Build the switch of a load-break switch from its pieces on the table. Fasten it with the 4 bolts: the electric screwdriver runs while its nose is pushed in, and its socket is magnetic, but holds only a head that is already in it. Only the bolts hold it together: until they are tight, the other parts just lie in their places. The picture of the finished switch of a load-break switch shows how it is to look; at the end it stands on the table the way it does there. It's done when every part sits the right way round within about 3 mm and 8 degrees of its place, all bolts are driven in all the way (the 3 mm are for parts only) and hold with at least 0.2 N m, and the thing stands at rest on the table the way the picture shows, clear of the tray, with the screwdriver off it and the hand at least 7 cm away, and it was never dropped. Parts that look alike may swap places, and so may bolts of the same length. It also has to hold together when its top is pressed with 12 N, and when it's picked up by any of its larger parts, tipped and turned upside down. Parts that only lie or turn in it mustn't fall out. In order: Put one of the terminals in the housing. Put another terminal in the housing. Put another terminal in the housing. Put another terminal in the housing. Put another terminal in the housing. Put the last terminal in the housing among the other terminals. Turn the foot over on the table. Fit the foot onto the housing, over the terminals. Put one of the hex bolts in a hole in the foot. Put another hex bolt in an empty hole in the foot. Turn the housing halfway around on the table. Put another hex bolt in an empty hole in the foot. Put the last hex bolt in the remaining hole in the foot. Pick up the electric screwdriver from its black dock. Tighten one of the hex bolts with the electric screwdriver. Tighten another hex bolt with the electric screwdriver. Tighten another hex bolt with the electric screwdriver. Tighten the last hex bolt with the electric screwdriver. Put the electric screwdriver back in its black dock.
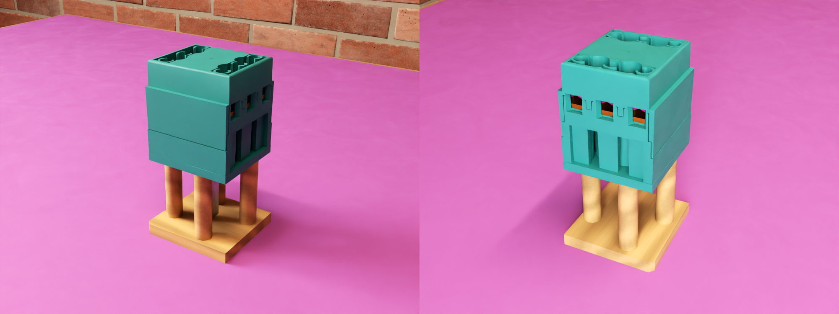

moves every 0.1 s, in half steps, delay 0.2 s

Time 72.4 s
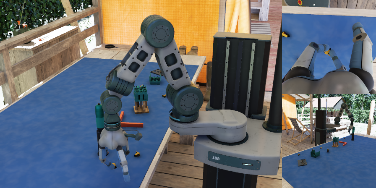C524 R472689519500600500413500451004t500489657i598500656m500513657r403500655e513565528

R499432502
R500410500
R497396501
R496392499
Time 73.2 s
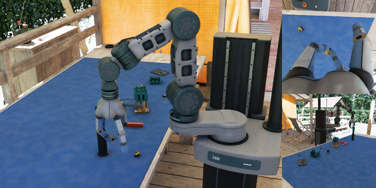C524 R471657519499600500413499451004t500489657i598500656m500513657r403500655e534560532

R498446499
R498464499
R499482497
hold
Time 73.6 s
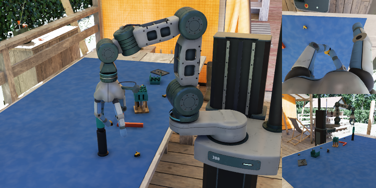C524 R471643519499600500413499451004t500489657i598500656m500513657r403500655e540560533

R500500500
hold
hold
B498500500
B490500501
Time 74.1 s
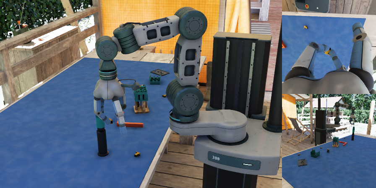C524 R471641519500600500413500451004t500489657i598500656m500513657r403500655e540560533

R501498498 B476500503
R503498499 B461500505
R504498498498498499500 B450500506
B445500507
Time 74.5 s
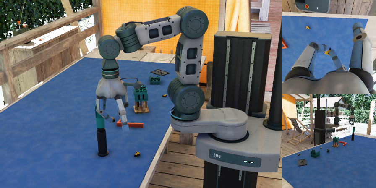C524 R474641524500600500413500450004t500489657i598500656m500513657r403500655e542560537

R502500497 B443500507
B446500507
B454500506
R498500499 B466500505
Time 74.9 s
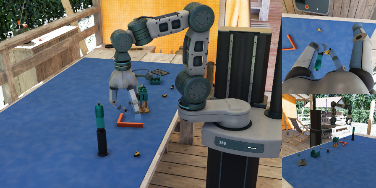C524 R484641544501600500415500448004t500489657i598500656m500513657r403500655e551560558

R496500499 B480500503
R496500502
R496502502502502501500
R498502503
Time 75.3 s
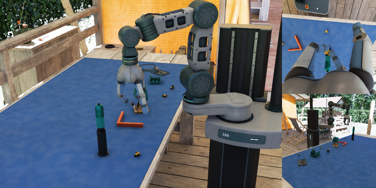C524 R489641555500600500415500447004t500489657i598500656m500513657r403500655e557560572

hold
R499498504
hold
hold
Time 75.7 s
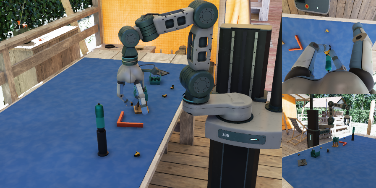C524 R488641555500600500415500447004t500489657i598500656m500513657r403500655e557560572

hold
R501500498
hold
R500500500
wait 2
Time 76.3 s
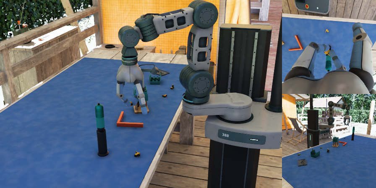C524 R488641555500600500415500448004t500489657i598500656m500513657r403500655e557560572

R498504506500498500500
R497514519500492500500
R496528538500486500500
R495540557500480500500
R494548570500474500500
R489558577500470500500
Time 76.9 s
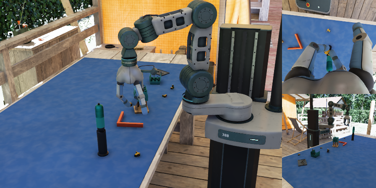C524 R487644559500600500418500443004t500489657i598500656m500513657r403500655e556560573

R485562579500470500500
R482562580502470501500t500505498
R484562578502470501500
R485560579502470501500
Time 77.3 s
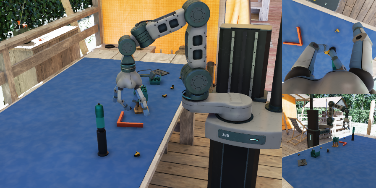C524 R485656575500600500431500428004t500489657i598500656m500513657r403500655e550560579

R485560584500470500500t500506497
R486560589501468503500
R486562592501468503500
R486562589502470501500
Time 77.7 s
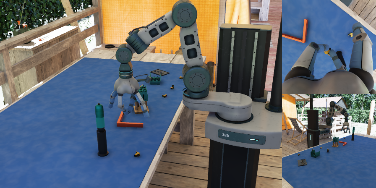C524 R482668591501600500448501414004t500489657i598500656m500512657r403500655e540562587

R485560584502470501500
R484556581502470501500
R490546573501474503500
R493538560501480503500
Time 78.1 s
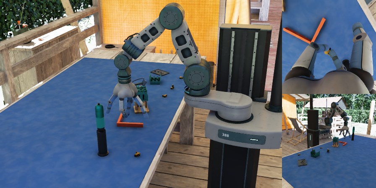C524 R479682610501600500469500405004t500489657i598500656m500512657r403500655e530567598

R497528544502484501500
R497520529502490501500
R497512515502494501500
hold
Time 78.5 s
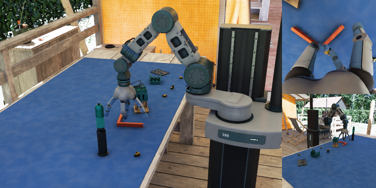C524 R477690622500600500485500401004t500489657i598500656m500512657r403500655e524572607

hold
hold
hold
R500500500
hold
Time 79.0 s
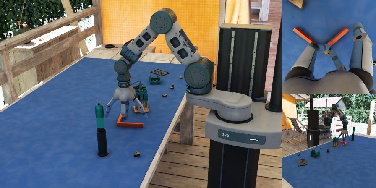C524 R477692624500600501487501401004t500489657i598500656m500512657r403500655e523573608

hold
Rm500491496
hold
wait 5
R500500500499500502500
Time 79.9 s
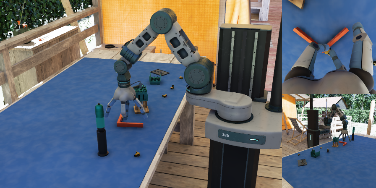C524 R477692624500600501487501401004t500489657i598500656m500513657r403500655e523573608

R501514498501500513500t500505498i502500499m500492496r498500500
R501528498503502524500t500504498i504500498m500493497r496500498
R502530497503502521500i506500497m500494497r495500497
R499522497501502513500i506500497r494500497
R499516497t500503498i506500497m500494497r494500497
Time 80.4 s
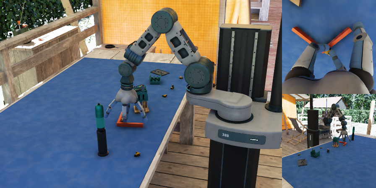C524 R477695624490599502487500401005t500489657i600500655m500513657r400500655e524573608

R498512499t500503499i505500497r495500497
R500508500i504500497r496500498
Ri504500497r496500498
Rm500495498
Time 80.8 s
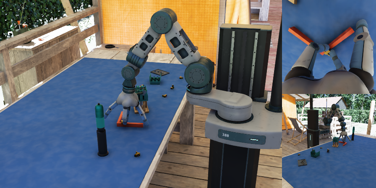C524 R476698624486599502486500401005t500489657i606500652m500513657r394500651e523574609

Rr498500499
Ri502500499r499500499
Rr499500499
Rr499500499
hold
R502492501
R502480504499500497500
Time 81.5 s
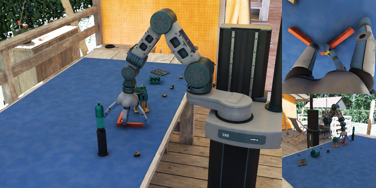C524 R476698624486599502486500401005t500489658i611500648m500513658r389500649e523574609

R503478521499500490500
R499486540498500482500
R499498555496500478500
R501504556497500476500
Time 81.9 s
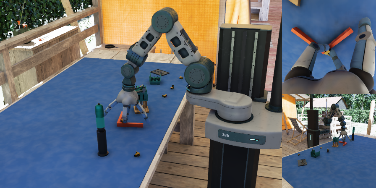C524 R477695626489599502486500401005t500489658i611500648m500513658r389500648e524573609

R501514542498500482500
R500524522499500487500
R497528508498500492500
R494522501
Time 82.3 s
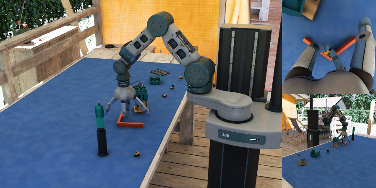C524 R477696636504600500486500401005t500489658i611500649m500513658r389500648e519579615

R492514502501500498500
R490506501
R490500501
R493500500
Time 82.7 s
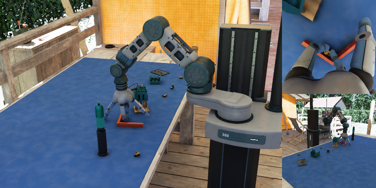C524 R476701637509600499486500401005t500489658i611500649m500513658r389500648e515583617

R496496499
R498494499
R498492499
R498492499501500503500
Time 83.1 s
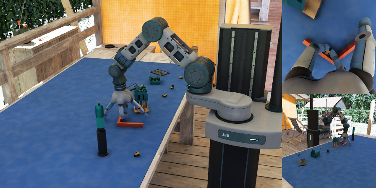C524 R475701637509600499486500401005t500489658i611500649m500513658r389500648e514584616

R498492499501500506500
R497492501501500506500
R497494501500500507500
R497494501500500507500
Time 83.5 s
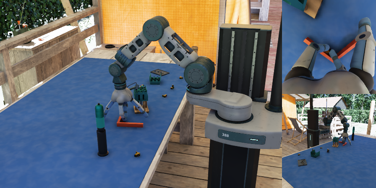C524 R474699637507600500486501401005t500489658i611500649m500513658r389500648e516582616

R497494501501500510500
R496494499502500511500
R496496499502500511500
R496496499501500513500
